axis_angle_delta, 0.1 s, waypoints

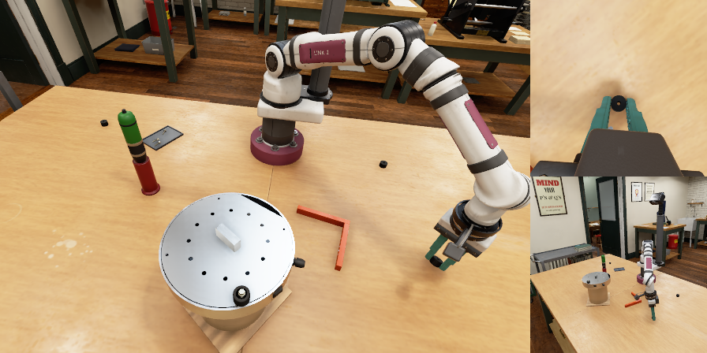R 358 389 29, -9 10 -99, 69 72 1, 21. Camera 715 33 552, -72 -6 -69, -13 99 5

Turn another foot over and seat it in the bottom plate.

position: 0.8 -1.5 0.2; rotation: -0.73 -0.67 -0.15 9.9; gripper: 0.0
